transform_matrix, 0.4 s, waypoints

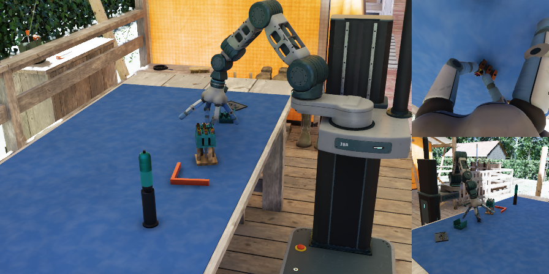R -74 -570 49, 14 -20 -97, 81 58 0, 19, tips 0 -19 158, 124 0 138, 0 19 157, -124 0 138. Base. Camera 1767 15 823, -87 -28 -40, -30 95 -3
matrix: -0.564 0.814 0.138 -0.074 0.790 0.581 -0.196 -0.570 -0.240 -0.002 -0.971 0.049; gripper: 0.019; thumb: 0.000 -0.019 0.158; index: 0.124 0.000 0.138; middle: 0.000 0.019 0.157; ring: -0.124 0.000 0.138
base: 0.000 0.000 0.000

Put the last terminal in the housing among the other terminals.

matrix: -0.564 0.814 0.138 -0.074 0.790 0.581 -0.196 -0.570 -0.240 -0.002 -0.971 0.048; gripper: 0.017; thumb: 0.000 -0.017 0.158; index: 0.123 0.000 0.138; middle: 0.000 0.016 0.157
